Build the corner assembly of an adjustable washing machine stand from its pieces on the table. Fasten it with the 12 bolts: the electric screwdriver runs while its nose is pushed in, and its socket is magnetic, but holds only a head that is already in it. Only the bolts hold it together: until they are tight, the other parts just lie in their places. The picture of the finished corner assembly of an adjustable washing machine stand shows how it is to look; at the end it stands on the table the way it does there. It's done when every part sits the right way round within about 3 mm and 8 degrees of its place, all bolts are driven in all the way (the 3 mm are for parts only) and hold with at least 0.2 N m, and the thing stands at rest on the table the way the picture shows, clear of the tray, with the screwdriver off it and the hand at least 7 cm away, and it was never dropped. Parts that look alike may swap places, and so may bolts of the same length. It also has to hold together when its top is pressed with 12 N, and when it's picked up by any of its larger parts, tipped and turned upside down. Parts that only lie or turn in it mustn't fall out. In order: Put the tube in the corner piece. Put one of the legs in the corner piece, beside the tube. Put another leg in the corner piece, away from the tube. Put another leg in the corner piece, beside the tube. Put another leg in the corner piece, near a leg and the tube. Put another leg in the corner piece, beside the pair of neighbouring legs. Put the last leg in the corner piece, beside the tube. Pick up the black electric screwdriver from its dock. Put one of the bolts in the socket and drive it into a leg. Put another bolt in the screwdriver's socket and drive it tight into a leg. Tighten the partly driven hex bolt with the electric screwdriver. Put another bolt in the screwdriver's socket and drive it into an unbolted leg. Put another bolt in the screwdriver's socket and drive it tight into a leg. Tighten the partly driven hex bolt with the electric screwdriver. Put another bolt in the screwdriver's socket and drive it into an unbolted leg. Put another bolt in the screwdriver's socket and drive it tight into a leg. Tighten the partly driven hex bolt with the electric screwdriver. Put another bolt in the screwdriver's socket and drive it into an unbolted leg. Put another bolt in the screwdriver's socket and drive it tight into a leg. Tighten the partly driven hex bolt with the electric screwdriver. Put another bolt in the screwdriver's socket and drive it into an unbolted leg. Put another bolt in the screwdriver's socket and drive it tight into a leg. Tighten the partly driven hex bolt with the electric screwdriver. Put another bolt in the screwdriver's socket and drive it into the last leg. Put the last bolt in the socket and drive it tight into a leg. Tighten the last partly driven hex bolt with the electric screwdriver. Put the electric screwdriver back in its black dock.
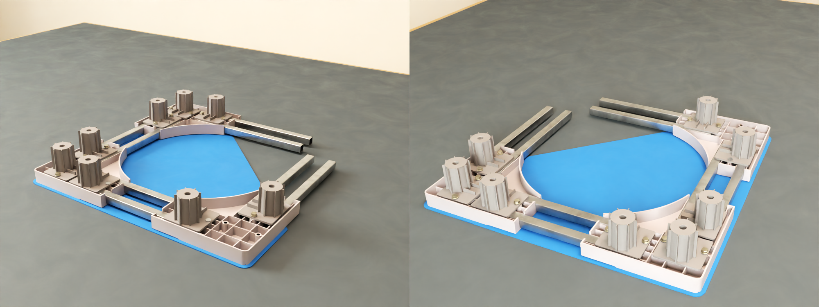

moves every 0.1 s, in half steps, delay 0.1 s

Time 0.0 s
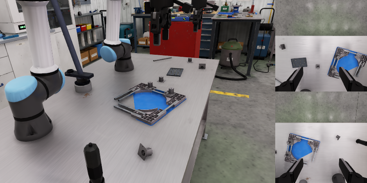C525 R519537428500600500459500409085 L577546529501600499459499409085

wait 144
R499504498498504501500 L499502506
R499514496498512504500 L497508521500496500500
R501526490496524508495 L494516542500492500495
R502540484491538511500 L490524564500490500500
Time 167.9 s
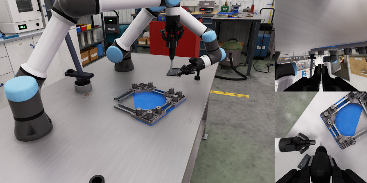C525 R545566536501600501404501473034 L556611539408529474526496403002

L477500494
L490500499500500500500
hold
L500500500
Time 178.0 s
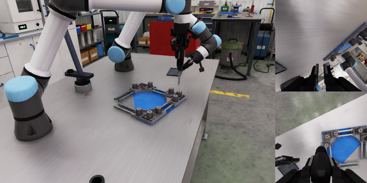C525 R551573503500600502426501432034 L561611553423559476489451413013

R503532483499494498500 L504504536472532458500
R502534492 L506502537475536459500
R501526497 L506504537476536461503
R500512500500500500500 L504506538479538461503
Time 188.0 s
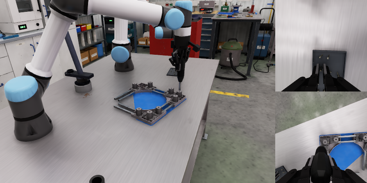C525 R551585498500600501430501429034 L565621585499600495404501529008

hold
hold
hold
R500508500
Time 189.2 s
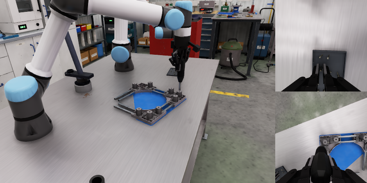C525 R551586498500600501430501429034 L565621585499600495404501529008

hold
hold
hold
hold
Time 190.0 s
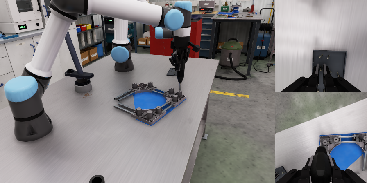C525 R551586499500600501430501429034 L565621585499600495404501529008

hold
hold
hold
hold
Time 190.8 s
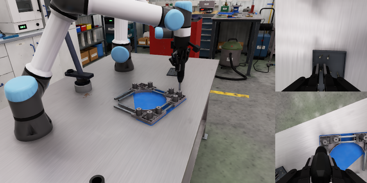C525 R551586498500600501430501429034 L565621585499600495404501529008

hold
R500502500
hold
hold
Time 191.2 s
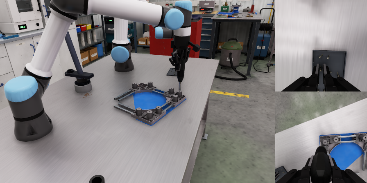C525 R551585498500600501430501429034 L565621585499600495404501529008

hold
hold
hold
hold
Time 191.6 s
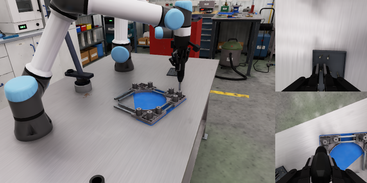C525 R551585498500600501430501429034 L565621585499600495404501529008

hold
hold
hold
hold
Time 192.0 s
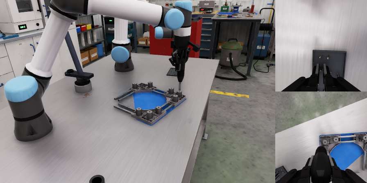C525 R551585498500600501430501429034 L565621585499600495404501529008

hold
hold
hold
hold
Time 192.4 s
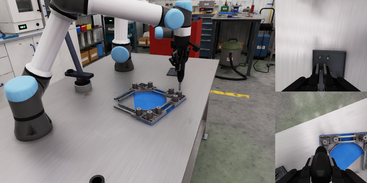C525 R551585498500600501430501429034 L565621585499600495404501529008

hold
hold
hold
hold
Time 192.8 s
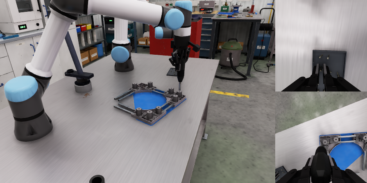C525 R551585498500600501430501429034 L565621585499600495404501529008

hold
hold
hold
hold
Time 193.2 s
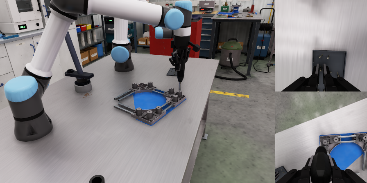C525 R551585498500600501430501429034 L565621585499600495404501529008

hold
hold
hold
hold
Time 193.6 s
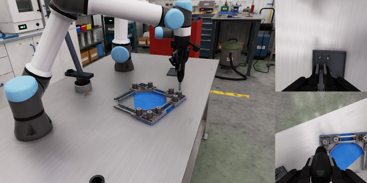C525 R551585498500600501430501429034 L565621585499600495404501529008

hold
hold
hold
hold
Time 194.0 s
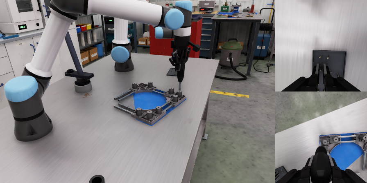C525 R551586498500600501430501429034 L565621585499600495404501529008

hold
hold
R498498501 L500502500
R498486501 L501510502500498500500
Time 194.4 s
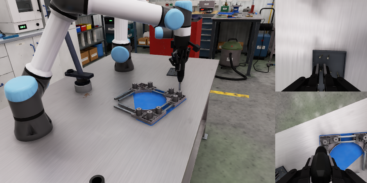C525 R551585498500600501430501429034 L565621585499600495404501529008

R493478500 L502516503
R475478502 L502514503
R462490497 L501510502
R466498482 L500508500
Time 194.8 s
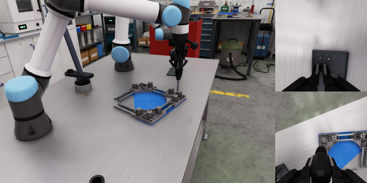C525 R546583498500600502430501429034 L565624586499600495404500529008

R479498468 L500506500
R496500464 L500506500499498498497
R506500472
R507498486 L502506499500500500503
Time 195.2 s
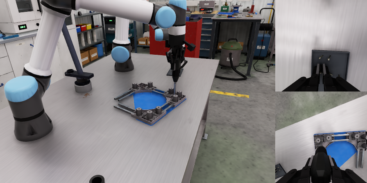C525 R544583492500600502430501429034 L565625586499600495404501528002

R502496496
hold
hold
L500506500500500500495
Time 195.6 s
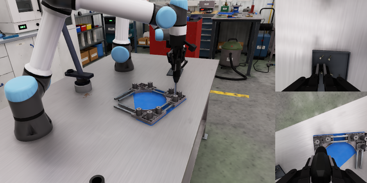C525 R545583491500600502430501429034 L565625586499600495404501528008

hold
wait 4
L500504500
L500496500
L500482500
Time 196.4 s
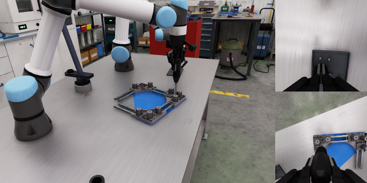C525 R545583491500600502430501429034 L565625586499600495404501528002

L500480500
L500490500
hold
hold
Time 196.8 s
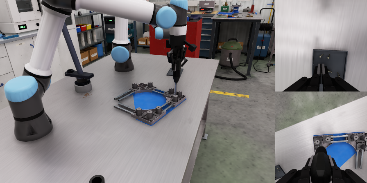C525 R545583491500600502430501429034 L565622586499600495404501528002

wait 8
R500482500
R500462500
R490446499
R472440497
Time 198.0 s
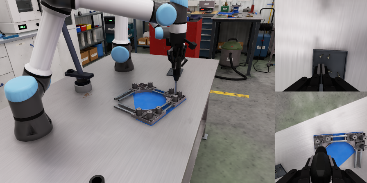C525 R545579491500600502430501429034 L565622586499600495404501528002

R446454498
R418476497
R404496497
R401502496
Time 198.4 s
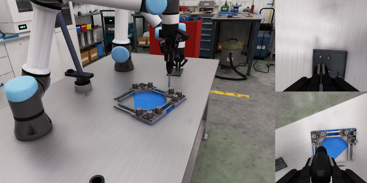C525 R530570490501600502430502429034 L565622586499600495404501528002

R417504498
R442500500
R468500499
R488498501
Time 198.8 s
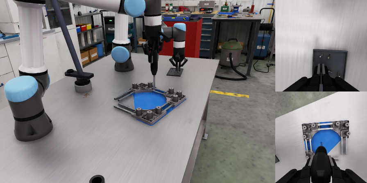C525 R515571490501600502430502429034 L565622586499600495404501528002

hold
hold
hold
hold
hold
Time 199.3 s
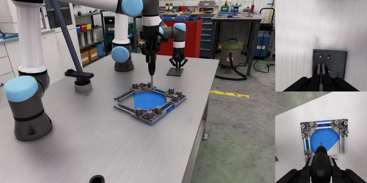C525 R514571490500600502430501429034 L565622586499600495404501528002

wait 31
R500500500
R498510501
R498524501
R498536501
R498542501
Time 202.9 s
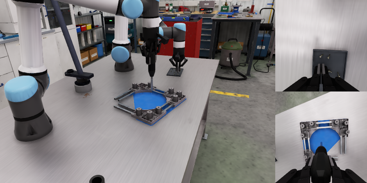C525 R514574490500600502430501429034 L565622586499600495404501528002

R500542500
R500540500
R500534500
R498526501
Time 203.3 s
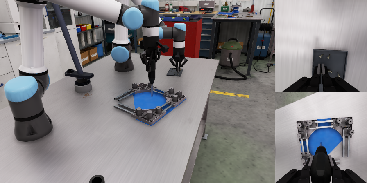C525 R514585490500600501430501429034 L565622586499600495404501528002

R498512501
hold
hold
hold
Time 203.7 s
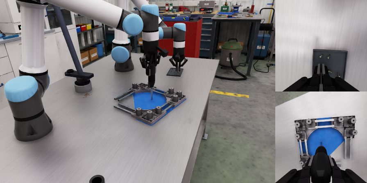C525 R513588490500600502430501429034 L565622586499600495404501528002

hold
R502500499
R502502499
R500502500
R500502500
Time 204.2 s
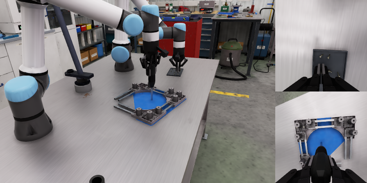C525 R514588490500600502430501429034 L565622586499600495404501528002

R500502500
R500502500
R500502500
R500502500
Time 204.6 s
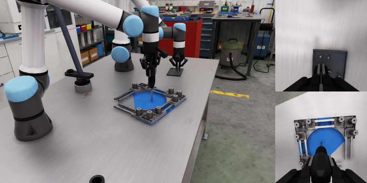C525 R514589490500600502430501429034 L565622586499600495404501528002

R502502499
R502502499
R500504500
R500498500
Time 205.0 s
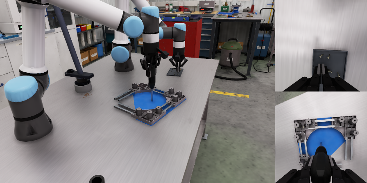C525 R514590490500600502430501429034 L565622586499600495404501528002

hold
hold
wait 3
R500494500
R501480502
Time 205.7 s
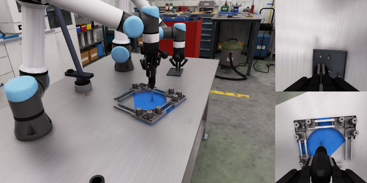C525 R514589490500600502430501429034 L565622586499600495404501528002

R501462502
R498446501
R497442499
R500450500
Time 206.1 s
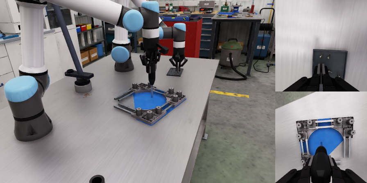C525 R514581490501600502430501429034 L565622586499600495404501528002

R500464500
R500480500
hold
hold
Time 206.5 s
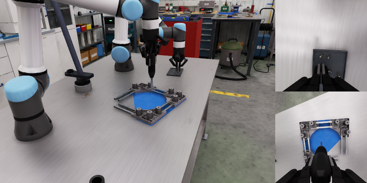C525 R514575490500600502430501429034 L565622586499600495404501528002

hold
hold
R506496501
R524494501
R548494499
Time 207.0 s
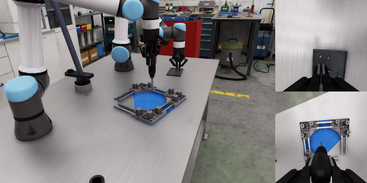C525 R515575490500600502430501429034 L565622586499600495404501528002

R574498499
R592500501
R597500501
R592500501499498498500
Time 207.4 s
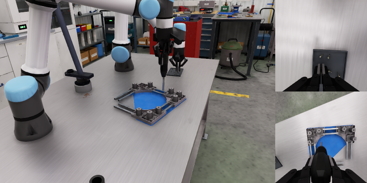C525 R532574491500600501430501429034 L565622586499600495404501528002

R562514499
R536528500
R517534501
R506530501
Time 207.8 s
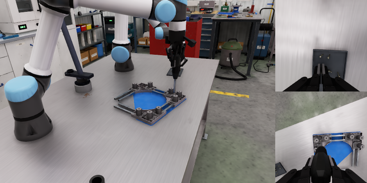C525 R544579491500600501430501428034 L565622586499600495404501528002

R500518500
hold
R500496500
hold
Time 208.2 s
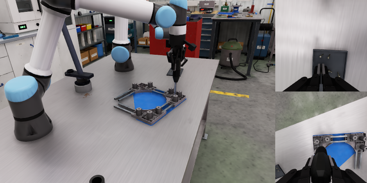C525 R544582491500600501430501428034 L565622586499600495404501528002

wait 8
R503502501
R504508502500498500500
R502508503500474500500
R501502502500446500500
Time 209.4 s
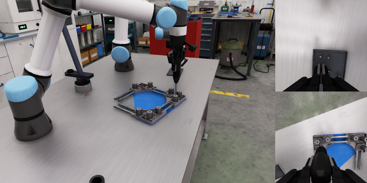C525 R545584491500600501433501426034 L565622586499600495404501528002

R501500497500434500500
R501500494500430500500
R503500498500426500500
R504500502500428500500
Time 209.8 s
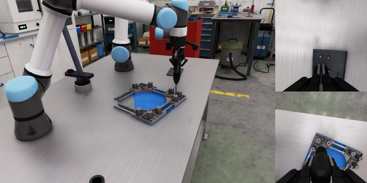C525 R545584491499600501485501401034 L565622586499600495404501528002

R499500503500428500500
R495500503502428499500
R496500498502428499500
R501500494500432500500
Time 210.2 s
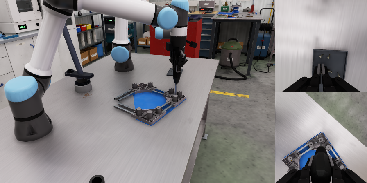C525 R545584491499600500533501406034 L565622586499600495404501528002

R505500497501448502500
R507500503500470500500
R499500506499514498500
R493500504501558497500
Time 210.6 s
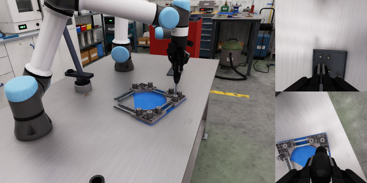C525 R546584491498600500559501420034 L565622586499600495404501528002

R494500499502578499500
R499502496503582501500
R503502498501580502500
R504498502500578500500
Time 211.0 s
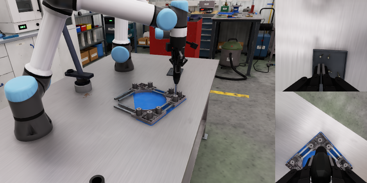C525 R545585491499600501505501400034 L565622586499600495404501528002

R501500504500576500500
R499500503499578498500
R498500501500570500500
R500500500502564499500
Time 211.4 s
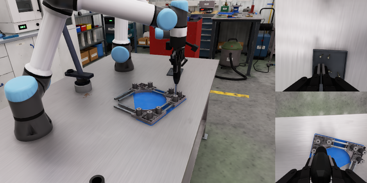C525 R545585491500600500449500414034 L565622586499600495404501528002

R500500500502540499500
R500500500500514500500
hold
hold
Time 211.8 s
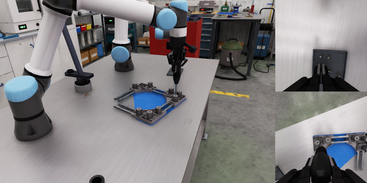C525 R545585491500600501430501429034 L565622586499600495404501528002

hold
hold
hold
hold
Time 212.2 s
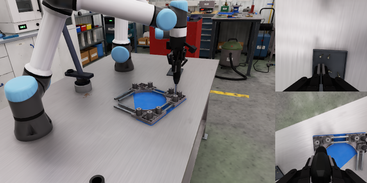C525 R545585491500600501430501428034 L565622586499600495404501528002

hold
hold
hold
hold
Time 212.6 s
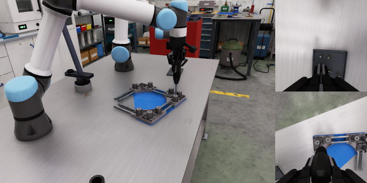C525 R545585491500600501430501428034 L565622586499600495404501528002

R500502500
R500504500
R500506500
R500508500
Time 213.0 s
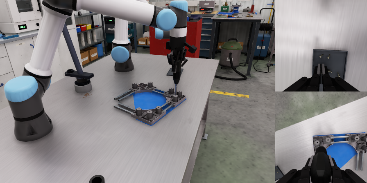C525 R545585491500600501430501428034 L565622586499600495404501528002

R500508500
R500508500
hold
hold
